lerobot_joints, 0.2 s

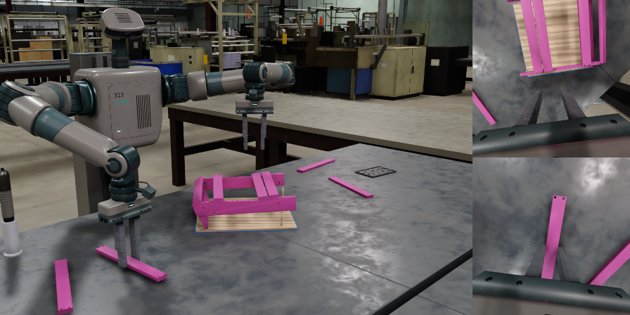R joints 101 42 -124 79 -75 66 25, 691 -365 22, 0 1 -100, 12 -99 -1, 29. L joints 100 53 -88 121 101 -94 29, 506 257 188, 0 -1 -100, -63 -77 1, 48. Torso joints 606. Base. Camera 1748 -940 582, -72 65 -24, 67 74 -1
{"right_j1.pos": 101.4, "right_j2.pos": 41.7, "right_j3.pos": -123.6, "right_j4.pos": 79.0, "right_j5.pos": -75.4, "right_j6.pos": 66.4, "right_j7.pos": 24.6, "right_grip.pos": 23, "left_j1.pos": 100.3, "left_j2.pos": 52.9, "left_j3.pos": -88.4, "left_j4.pos": 121.1, "left_j5.pos": 100.6, "left_j6.pos": -94.4, "left_j7.pos": 29.4, "left_grip.pos": 38, "t1.pos": 605.9, "forward.pos": 0.0, "left.pos": 0.0, "turn_left.pos": 0.0}

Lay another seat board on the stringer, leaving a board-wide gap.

{"right_j1.pos": 104.5, "right_j2.pos": 43.6, "right_j3.pos": -121.6, "right_j4.pos": 80.9, "right_j5.pos": -73.7, "right_j6.pos": 69.7, "right_j7.pos": 25.6, "right_grip.pos": 15, "left_j1.pos": 101.0, "left_j2.pos": 53.5, "left_j3.pos": -86.8, "left_j4.pos": 119.4, "left_j5.pos": 103.9, "left_j6.pos": -91.6, "left_j7.pos": 32.4, "left_grip.pos": 38, "t1.pos": 610.0, "forward.pos": 0.0, "left.pos": 0.0, "turn_left.pos": 0.0}
